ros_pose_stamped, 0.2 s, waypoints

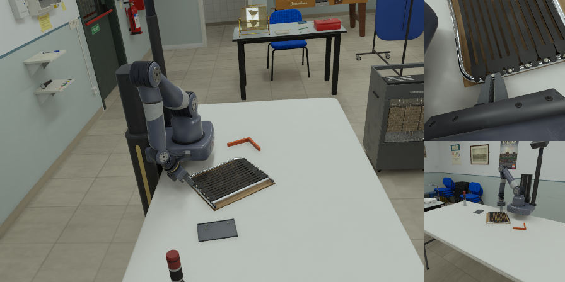R 86 -211 36, 43 30 -85, 57 -82 0, 6. Base. Camera 399 -1564 986, -13 87 -48, 99 9 -10
pose: {position: {x: 0.0857, y: -0.2106, z: 0.0360}, orientation: {x: -0.918, y: -0.290, z: -0.260, w: 0.081}}
gripper: {position: 0.0061}
base: {forward: 0.0000, left: 0.0000, turn_left: 0.000}

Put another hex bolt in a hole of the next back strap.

pose: {position: {x: 0.0863, y: -0.2093, z: 0.0342}, orientation: {x: -0.918, y: -0.290, z: -0.259, w: 0.081}}
gripper: {position: 0.0002}
base: {forward: 0.0001, left: 0.0001, turn_left: 0.000}
